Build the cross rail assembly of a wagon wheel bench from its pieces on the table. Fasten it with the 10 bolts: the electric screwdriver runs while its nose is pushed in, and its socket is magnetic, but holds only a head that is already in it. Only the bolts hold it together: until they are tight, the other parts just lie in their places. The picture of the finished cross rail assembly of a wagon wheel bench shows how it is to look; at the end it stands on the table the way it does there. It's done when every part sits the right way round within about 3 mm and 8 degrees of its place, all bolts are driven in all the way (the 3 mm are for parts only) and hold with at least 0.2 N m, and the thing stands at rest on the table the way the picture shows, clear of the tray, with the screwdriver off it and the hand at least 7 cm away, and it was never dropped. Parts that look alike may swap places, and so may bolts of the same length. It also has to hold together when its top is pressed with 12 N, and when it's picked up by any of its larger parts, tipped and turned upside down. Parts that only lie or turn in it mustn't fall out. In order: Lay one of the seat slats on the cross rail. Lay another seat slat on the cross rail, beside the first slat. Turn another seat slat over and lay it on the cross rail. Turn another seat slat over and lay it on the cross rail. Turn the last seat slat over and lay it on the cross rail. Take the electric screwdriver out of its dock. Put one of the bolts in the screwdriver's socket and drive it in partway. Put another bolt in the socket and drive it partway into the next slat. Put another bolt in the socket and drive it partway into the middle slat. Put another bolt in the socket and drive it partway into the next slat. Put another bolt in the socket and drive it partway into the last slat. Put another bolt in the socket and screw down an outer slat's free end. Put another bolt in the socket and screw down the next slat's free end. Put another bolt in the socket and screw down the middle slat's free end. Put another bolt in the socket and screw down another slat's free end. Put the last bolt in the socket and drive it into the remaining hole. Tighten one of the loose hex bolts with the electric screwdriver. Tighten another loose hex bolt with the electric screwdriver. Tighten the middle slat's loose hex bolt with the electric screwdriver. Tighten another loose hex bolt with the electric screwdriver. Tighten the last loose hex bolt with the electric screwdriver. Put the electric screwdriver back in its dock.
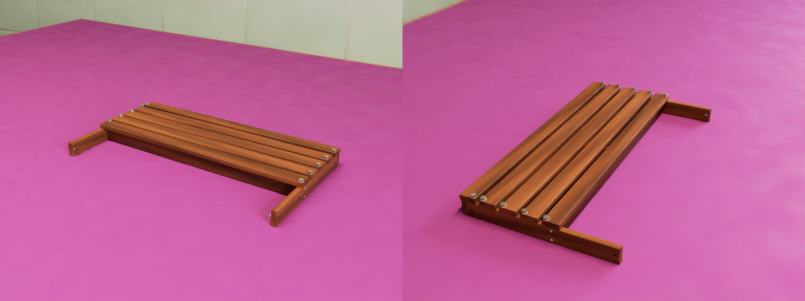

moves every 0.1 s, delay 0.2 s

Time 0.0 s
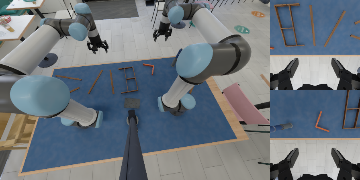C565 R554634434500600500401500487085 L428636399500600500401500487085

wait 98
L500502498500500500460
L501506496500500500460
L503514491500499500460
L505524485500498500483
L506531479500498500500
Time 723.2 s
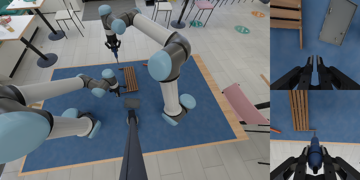C565 R453645417500600500402500482030 L463697326508599490528488405009

L517509471505490504500
L512513479503493503500
L507513490501496501500
L502511497
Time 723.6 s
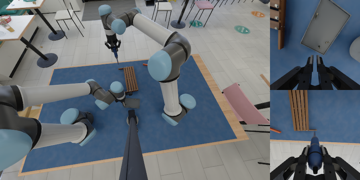C565 R453645417500600500402500482030 L472700312501600500544500410009

hold
L500502500
hold
hold
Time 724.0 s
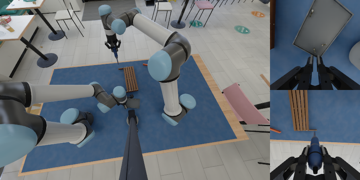C565 R453645417500600500402500482030 L473703310500600500546500411009

hold
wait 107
L500500500499500502500
L501500501498500504500
L502501501497500507500
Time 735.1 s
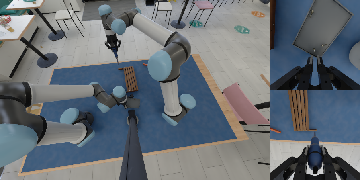C565 R453645417500600500402500482030 L473704310499600500546500411009

L502501501495501510500
L502501502494501513500
L502501503493501514500
L503502502493501514500
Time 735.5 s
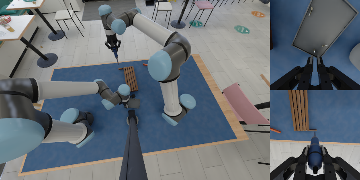C565 R453645417500600500402500482030 L474704311485599493546501411009

L503502501493501513500
L503501501494501511500
L502500501495501508500
L501500501497501506500
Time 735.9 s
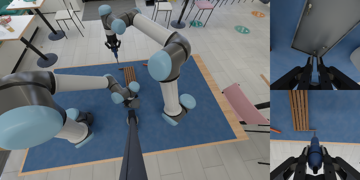C565 R453645417500600500402500482030 L475705311466593484544501410009

L500501500498500503500
L500502500
L500502500500500501500
L501502500
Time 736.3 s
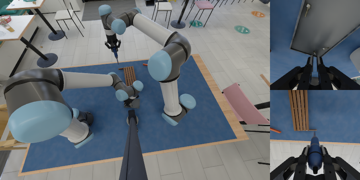C565 R453645417500600500402500482030 L475705311461590481544500410009

L501502500
L500502500
L500503500
L500503500
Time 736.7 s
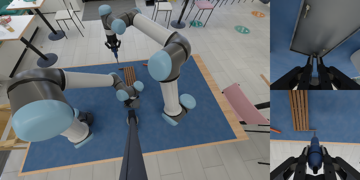C565 R453645417500600500402500482030 L476706311460590481543500410009

L500502500
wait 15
L500501500500500500495
L500501500500500500495
hold
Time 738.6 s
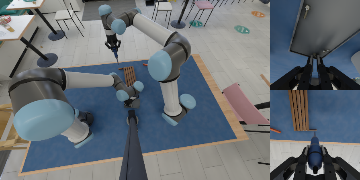C565 R453645417500600500402500482030 L476707312460590481543500410009

L499501500
hold
hold
hold
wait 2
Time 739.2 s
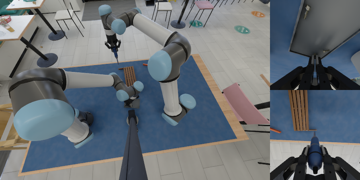C565 R453645417500600500402500482030 L476707312461590481543500410002

hold
hold
hold
hold
hold
L499501500500500500500
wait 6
L500501500500500500505
L500501500500500500503
L500501500500500500494
hold
hold
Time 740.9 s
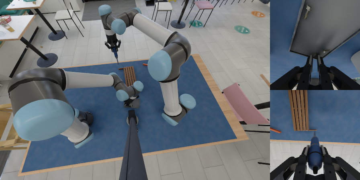C565 R453645417500600500402500482030 L476707312461590481543500410002

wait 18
L499497500
L499492500
L495484502499501499500
L489478505498502498500
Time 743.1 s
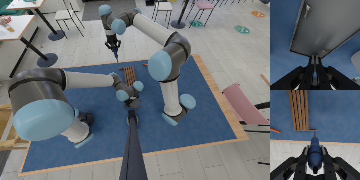C565 R453645417500600500402500482030 L476706312461590481543500410002

L478480509495504495500
L466487514492507492500
L458493517491508490500
L454497519491509490500
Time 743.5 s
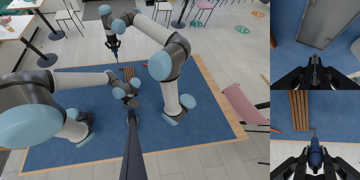C565 R453645417500600500402500482030 L468698315465591478539493408002

L453499521492509489500
R500499500 L454499522492509489500
L456499523492510489500
L457500525492510488500
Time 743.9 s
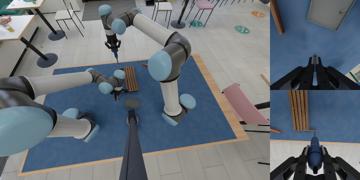C565 R453645417500600500402500482030 L448696323479593469524474406002

L459500528493510487500
L463499533494510487500
L468499537494510487500
L471499540494510487500
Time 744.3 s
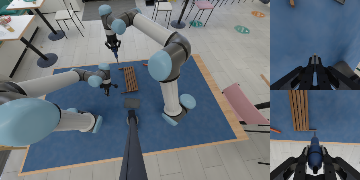C565 R453645417500600500402500482030 L430696334492592461504461408002

L475499544495510486500
L479499547495509486500
L484499549496509486500
L490499549496508485500
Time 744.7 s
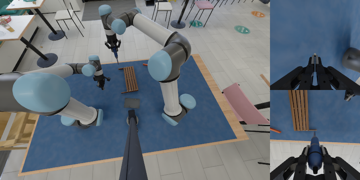C565 R453645417500600500402500482030 L418695352506588454481455413002

L497499549497508484500
R500499500 L503499548497508484500
L508499548498508484500
L512499548498507484500
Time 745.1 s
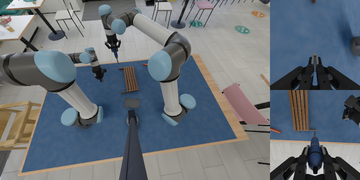C565 R453645417500600500402500482030 L415695374519583447460457419002

L517499548498507483500
L522499546499506483500
L526499545500506483500
L529499544500506483500
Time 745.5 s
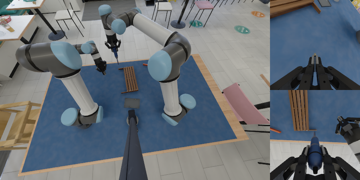C565 R453645417500600500402500482030 L421694395532575442442467426002

L530500543500505483500
L532499543500505483500
L531500537501504484500
L530502527501503486500
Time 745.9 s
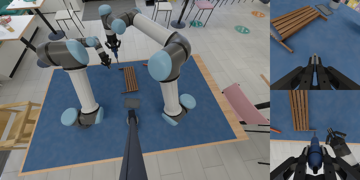C565 R453645417500600500402500482030 L433694414544566439429484431002

L527503514500502489500
R500499500 L525505501500501493500
L519505493501500496500
L513504491
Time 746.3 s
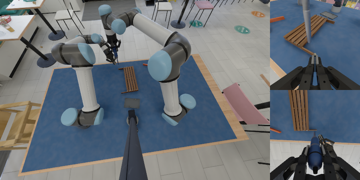C565 R453645417500600500402500482030 L445695424552558437424498435002

L505502494
L502501497
hold
hold
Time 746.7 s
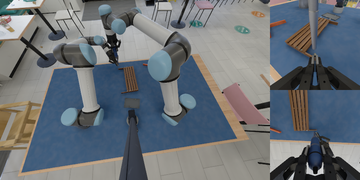C565 R453644417500600500402500482030 L450696421553558438424500435002

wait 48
R500500500
R498503501
R497505503
R497506503
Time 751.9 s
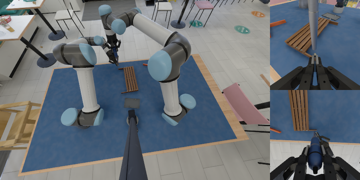C565 R453645417500600500402500482030 L450696421553558438424500435002

R498504502
R499503501
R499502500
hold
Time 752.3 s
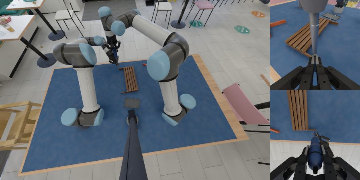C565 R452648418500600500402500482030 L450696421553558438424500435002

hold
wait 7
R500501500
R500502500
R500503500
